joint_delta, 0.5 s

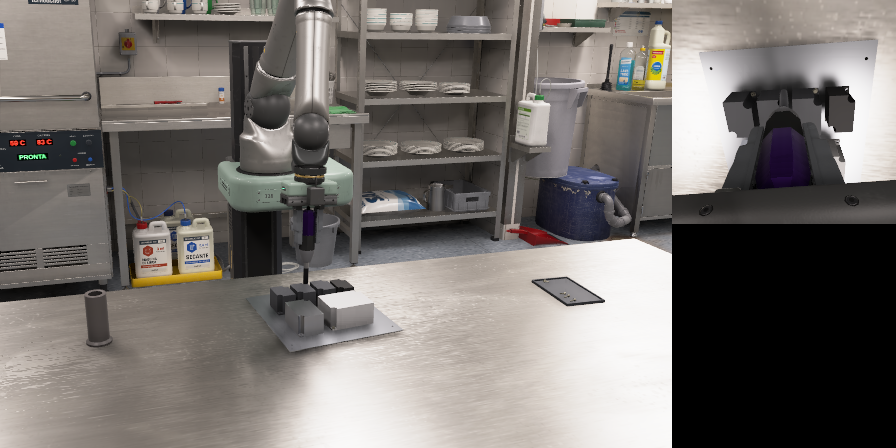R joints -16 28 -17 132 18 17 -22, 425 -9 148, 7 -5 -100, -11 99 -6, 31. Torso joints 585. Base. Camera 1754 -410 595, -90 32 -29, 33 95 2

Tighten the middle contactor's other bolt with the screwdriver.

R536496534496460501420469
